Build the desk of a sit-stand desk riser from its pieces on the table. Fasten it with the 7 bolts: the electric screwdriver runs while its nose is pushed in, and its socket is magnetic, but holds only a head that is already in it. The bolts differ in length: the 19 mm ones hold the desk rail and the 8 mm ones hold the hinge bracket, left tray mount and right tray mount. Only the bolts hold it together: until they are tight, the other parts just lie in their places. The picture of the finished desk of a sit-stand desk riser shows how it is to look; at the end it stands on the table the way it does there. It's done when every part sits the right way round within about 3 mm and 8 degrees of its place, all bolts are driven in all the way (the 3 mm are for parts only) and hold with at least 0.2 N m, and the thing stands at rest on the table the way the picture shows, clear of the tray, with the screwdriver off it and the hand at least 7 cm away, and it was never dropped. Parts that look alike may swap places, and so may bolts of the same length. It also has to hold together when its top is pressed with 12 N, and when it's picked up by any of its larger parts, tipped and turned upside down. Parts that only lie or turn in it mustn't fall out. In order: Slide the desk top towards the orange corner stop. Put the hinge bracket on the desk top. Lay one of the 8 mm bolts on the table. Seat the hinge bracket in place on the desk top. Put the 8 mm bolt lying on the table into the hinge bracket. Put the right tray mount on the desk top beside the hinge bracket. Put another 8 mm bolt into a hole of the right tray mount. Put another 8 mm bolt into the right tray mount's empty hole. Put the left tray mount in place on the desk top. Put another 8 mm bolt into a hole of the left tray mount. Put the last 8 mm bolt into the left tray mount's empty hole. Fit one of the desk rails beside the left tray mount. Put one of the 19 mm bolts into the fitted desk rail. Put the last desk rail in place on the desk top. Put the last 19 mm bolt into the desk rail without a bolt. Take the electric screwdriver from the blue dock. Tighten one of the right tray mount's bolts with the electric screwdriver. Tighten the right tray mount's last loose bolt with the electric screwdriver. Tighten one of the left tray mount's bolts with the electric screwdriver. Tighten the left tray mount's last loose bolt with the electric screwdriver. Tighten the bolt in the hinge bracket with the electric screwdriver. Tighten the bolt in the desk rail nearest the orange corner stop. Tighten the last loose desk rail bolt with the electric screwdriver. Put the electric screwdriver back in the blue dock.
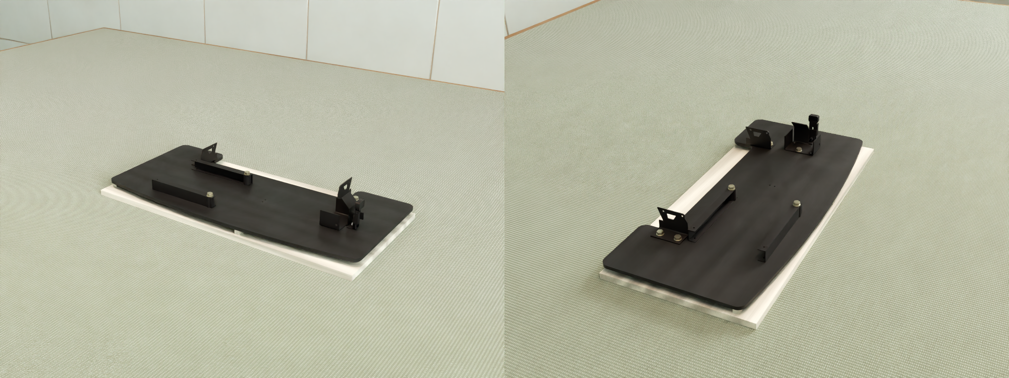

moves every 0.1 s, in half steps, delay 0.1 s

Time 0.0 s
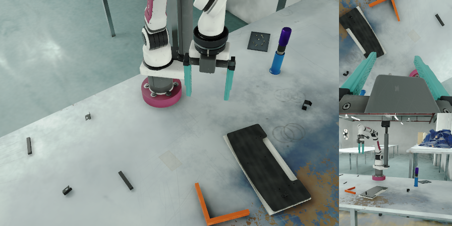C549 R516625368501600500402501522080

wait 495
R502502501
R509508500
R518516501501502498500
R534532501503504495500
R548548504505506491500
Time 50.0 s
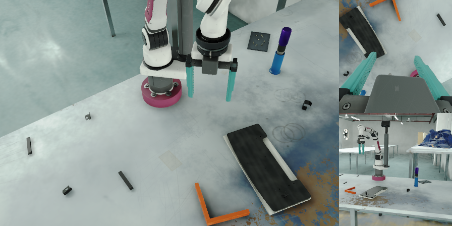C549 R518627368501600500403501523080

R562560508506510490500
R572566511507512488500
R578570516507514488500
R579570519508518486500
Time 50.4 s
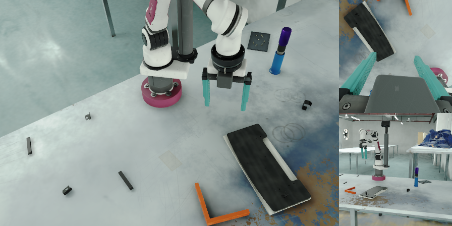C549 R530638370507600504404506529080

R576568524508520486500
R576570529510522487500
R572570536511524488500
R568570538511528488500
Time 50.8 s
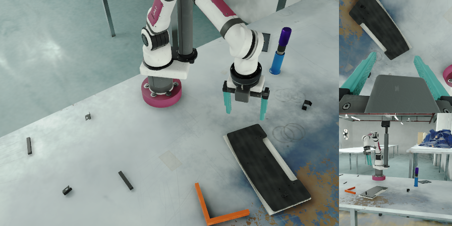C549 R546653375516598509410511542080

R564570541511530488500
R561570543510530490500
R554570547511532492500
R549572548513536493500
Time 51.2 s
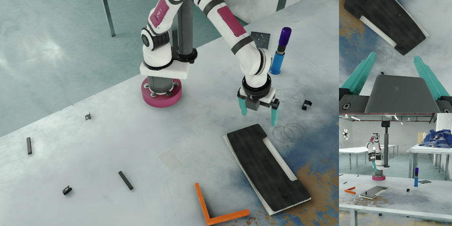C549 R559668383524596512421512560080

R543570545512538495500
R537570544512538495500
R528568543513540498500
R520570541512540500500
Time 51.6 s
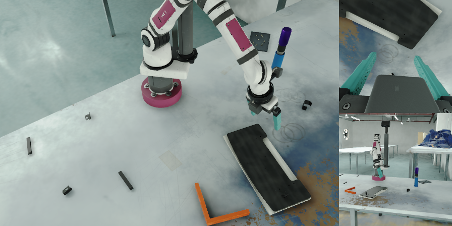C549 R569685394531594513443507582080

R516576537508536502500
R511578529506532501500
R504562521505522503500
R499540513503514502500
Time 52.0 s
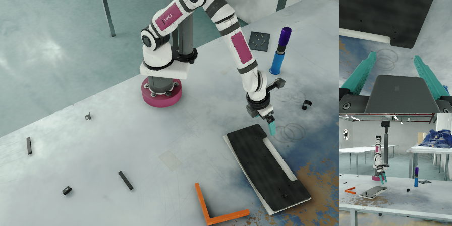C549 R572698401532594512463502593080

R498520508
hold
hold
hold
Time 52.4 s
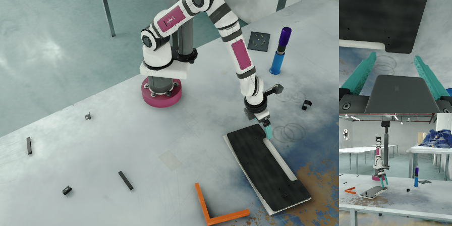C549 R572704402532594511468500595080

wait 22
R502504501
R501510503
R499520506
R498528508499498502500
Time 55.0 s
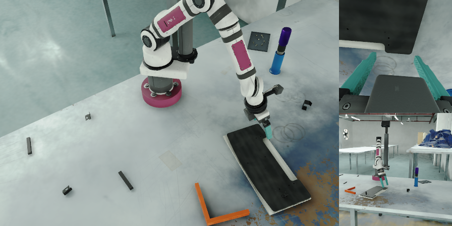C549 R572706403532594511468500595080

R498528508
R499524506
R499516506
R499510502
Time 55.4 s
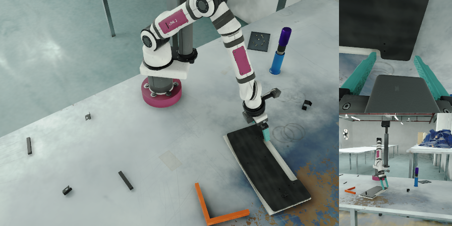C549 R572711404531594511468500595080

hold
hold
hold
R500500500500500500460
R500500500500500500460
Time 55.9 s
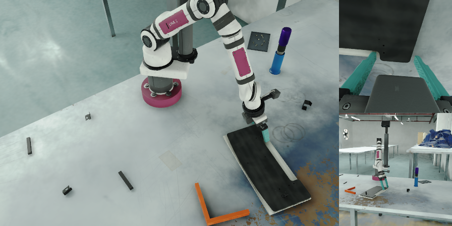C549 R572711404531594511468500595080

R500500500500500500460
R500500500500500500460
R499500502500500500490
R500500500500500500490
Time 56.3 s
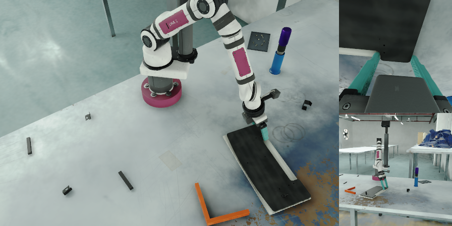C549 R572711404531594511467500594065

R500500500500502500490
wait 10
R496500503502500501500
R493500505503498499500
R482500511503492499500
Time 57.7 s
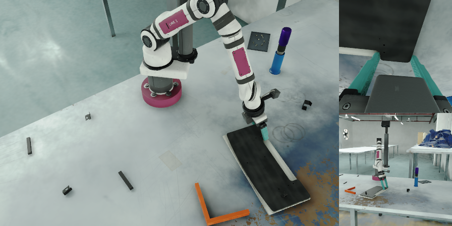C549 R572711404531594510467501594065

R469500515503488499500
R454500520502482501500
R445500524502478501500
R438500525502474501500
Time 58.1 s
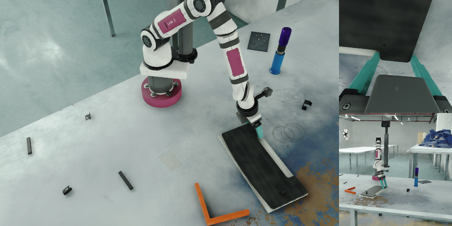C549 R564711408531594514457501590065

R434500520501474503500
R432502515501474503500
R431502512501474503500
R431502509501472503500
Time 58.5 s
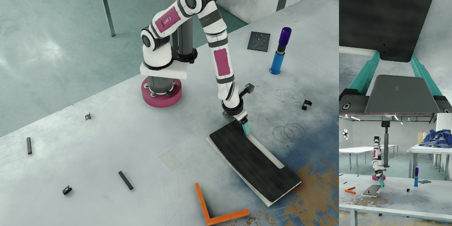C549 R553711411529594519442501582065

R432502507501472503500
R434502504499474502500
R433502501501474503500
R432502498501472503500
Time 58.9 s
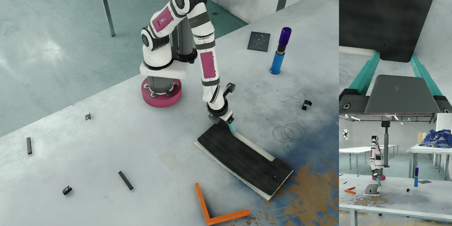C549 R537711412524594525426501567065

R434502495498472503500
R435502489498472503500
R434500486500472504500
R434500483501472503500
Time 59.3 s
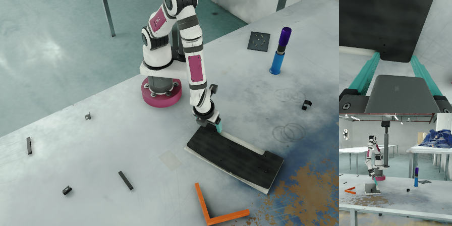C549 R525711411519594528415501553065

R437502481499474502500
R438502476499474502500
R437502474498474503500
R438502472498474503500
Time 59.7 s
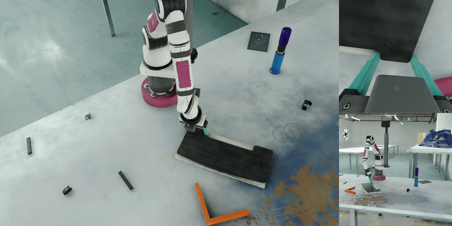C549 R512711407513594532406501535065

R439502466498474503500
R440502464501474503500
R442502460498474503500
R446502461496476503500
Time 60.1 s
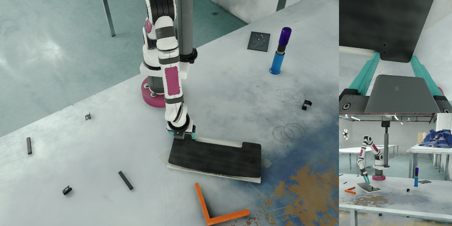C549 R500711400507594534401501517065

R455502466498478503500
R466502471498482503500
R478502478499488502500
R487500486497494501500
